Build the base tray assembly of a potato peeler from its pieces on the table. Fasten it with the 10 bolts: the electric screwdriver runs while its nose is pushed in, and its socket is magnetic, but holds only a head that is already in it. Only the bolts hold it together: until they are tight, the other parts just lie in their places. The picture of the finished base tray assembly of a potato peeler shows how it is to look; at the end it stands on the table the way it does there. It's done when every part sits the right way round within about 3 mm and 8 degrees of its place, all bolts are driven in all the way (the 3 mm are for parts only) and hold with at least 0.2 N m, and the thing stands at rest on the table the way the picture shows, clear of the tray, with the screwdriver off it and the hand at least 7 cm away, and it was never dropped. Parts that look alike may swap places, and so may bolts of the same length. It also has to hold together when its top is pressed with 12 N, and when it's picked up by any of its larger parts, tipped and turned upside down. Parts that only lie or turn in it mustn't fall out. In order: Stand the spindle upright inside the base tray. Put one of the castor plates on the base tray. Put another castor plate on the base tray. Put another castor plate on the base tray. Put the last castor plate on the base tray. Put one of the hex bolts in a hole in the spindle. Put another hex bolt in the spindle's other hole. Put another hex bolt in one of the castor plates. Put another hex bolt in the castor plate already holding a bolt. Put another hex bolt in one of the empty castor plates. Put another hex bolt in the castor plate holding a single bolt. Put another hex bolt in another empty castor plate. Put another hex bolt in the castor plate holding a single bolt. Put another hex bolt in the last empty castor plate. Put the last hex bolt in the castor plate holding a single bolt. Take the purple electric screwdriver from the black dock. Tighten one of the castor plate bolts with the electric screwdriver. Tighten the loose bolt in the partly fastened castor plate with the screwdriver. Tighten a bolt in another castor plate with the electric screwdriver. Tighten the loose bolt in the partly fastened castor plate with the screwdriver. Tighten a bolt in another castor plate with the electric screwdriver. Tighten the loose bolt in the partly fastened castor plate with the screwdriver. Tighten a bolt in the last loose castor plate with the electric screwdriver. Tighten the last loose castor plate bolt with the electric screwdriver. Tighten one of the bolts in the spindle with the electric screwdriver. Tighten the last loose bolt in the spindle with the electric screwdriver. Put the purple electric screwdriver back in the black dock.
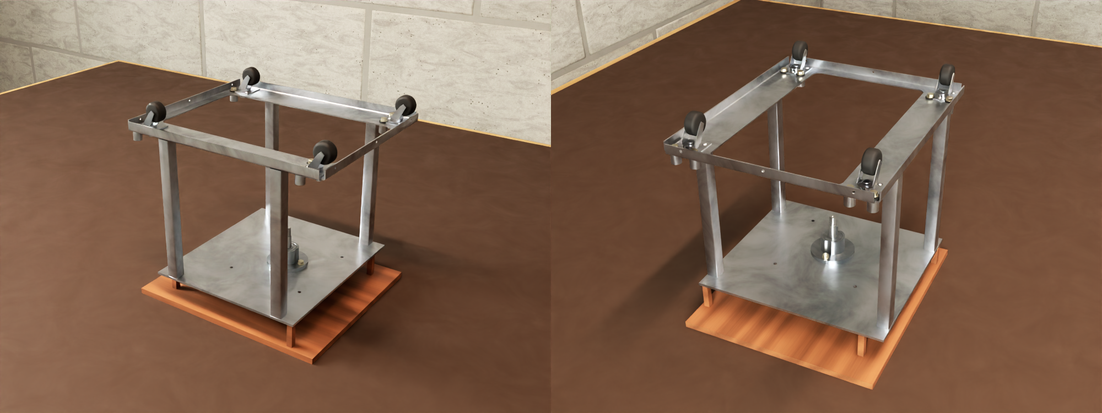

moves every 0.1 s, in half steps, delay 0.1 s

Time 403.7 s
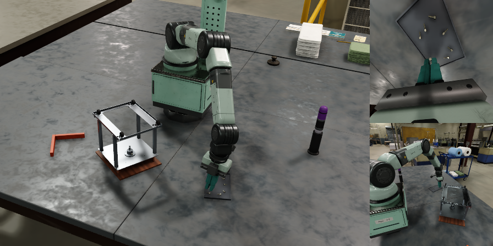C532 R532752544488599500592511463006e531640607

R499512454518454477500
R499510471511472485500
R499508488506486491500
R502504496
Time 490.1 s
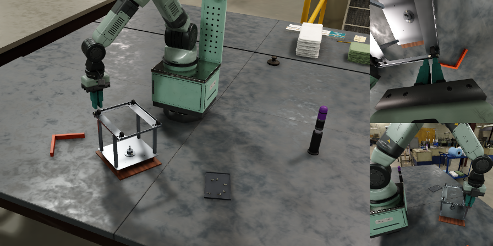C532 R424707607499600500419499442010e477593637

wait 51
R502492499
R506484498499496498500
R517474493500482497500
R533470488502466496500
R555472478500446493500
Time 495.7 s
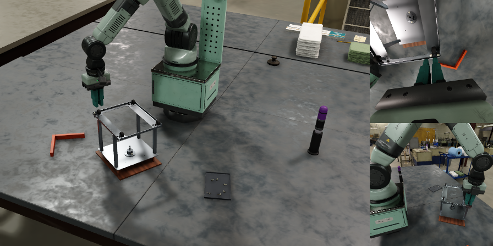C532 R425704606500600500422500437010e478591639

R573480472499430491500
R586486465497416490500
R594492462496410488500
R595498461496408488500
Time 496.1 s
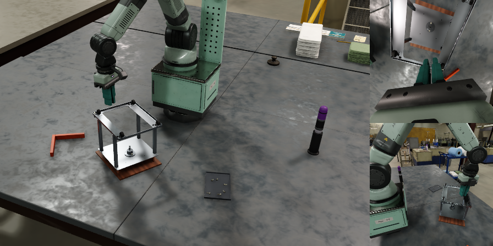C532 R440699601506600500460503408010e482587643

R595500461493410487500
R592498461491410487500
R591498462490410485500
R594498462488412487500
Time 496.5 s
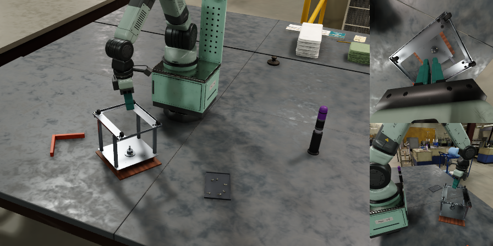C532 R457699593513599502518500402010e484587643

R592498464485412486500
R593498465484410484500
R590500468484414484500
R589506466481416484500
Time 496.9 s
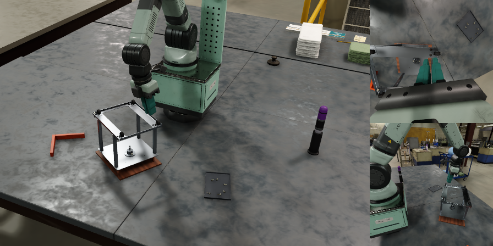C532 R477698585521598504574487434010e484588641

R588514464480418485500
R588526464477420485500
R586538465477424485500
R578552469478426486500
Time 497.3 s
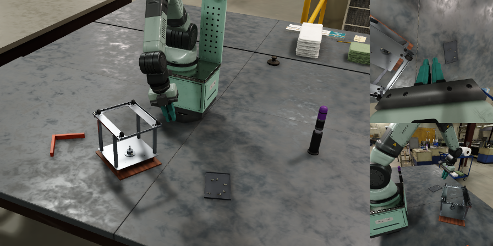C532 R498701577529595506596471499010e483592636

R578562469477426485500
R577566470475430486500
R575566471474432484500
R578568471472432485500
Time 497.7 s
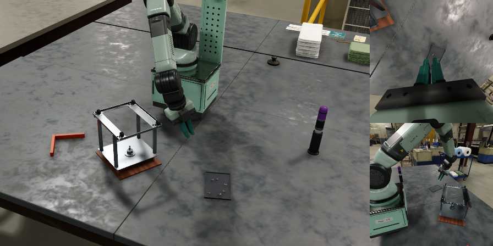C532 R515713570535593508578466552010e480603625

R572566470472436485500
R571568472472438485500
R569574473472438485500
R566576472473442487500
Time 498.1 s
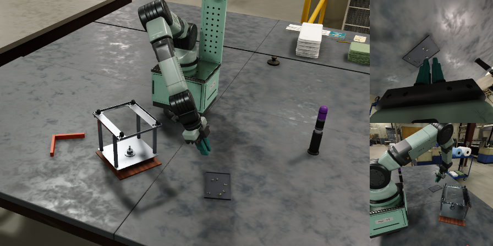C532 R531728564542590509539474588010e479620614

R567580474473444487500
R560576477473450487500
R550564481477458489500
R537546486483468493500
